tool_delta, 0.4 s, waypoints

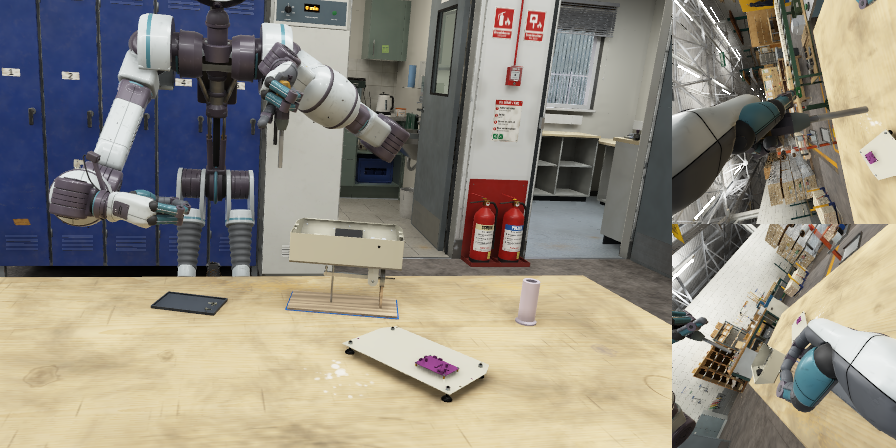R -320 312 1341, 81 8 58, 57 14 -81, 0, tips 24 49 133, 28 65 136, 9 54 84. L -60 80 1335, 71 42 -57, 58 11 81, 0, tips 85 -118 98, 31 -45 89, 7 -49 79. Base. Camera 532, 2 24 97, 100 -6 0

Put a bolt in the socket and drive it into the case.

R440517499512450493501t500504498i501496497m500501498 L500500500500501500500t498500501i500499496m500498495 B500500500
